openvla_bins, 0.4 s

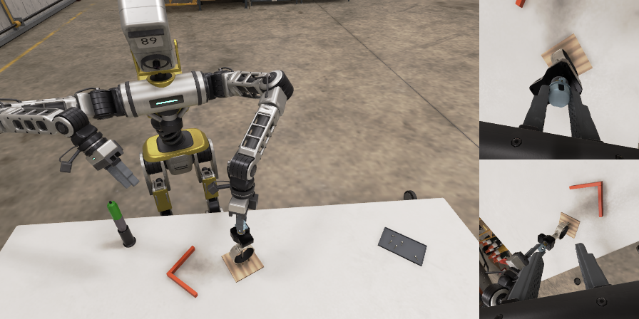R -301 62 779, 58 75 33, -65 18 74, 43. L 6 193 871, -1 83 56, 28 -54 80, 26. Base. Camera 944, -3 -76 -65

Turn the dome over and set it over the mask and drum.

128 128 128 128 128 128 100 128 130 131 122 127 129 0 128 128 128
